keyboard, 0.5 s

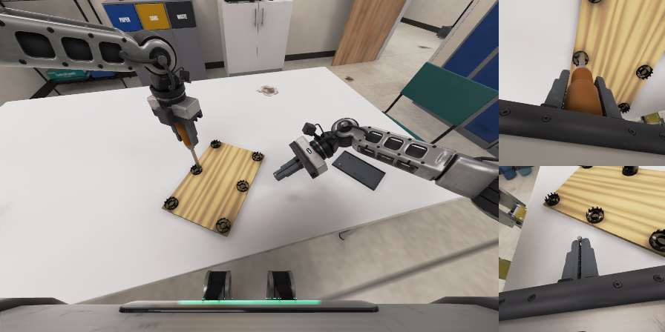R 87 403 280, -80 52 -29, -35 0 94, 2. L -175 322 350, 0 100 -1, 92 0 -39, 37. Base. Head 0 52. Camera 467, 0 79 62, 100 0 0

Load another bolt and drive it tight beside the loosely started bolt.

R> x2 L> f1 w1 x10
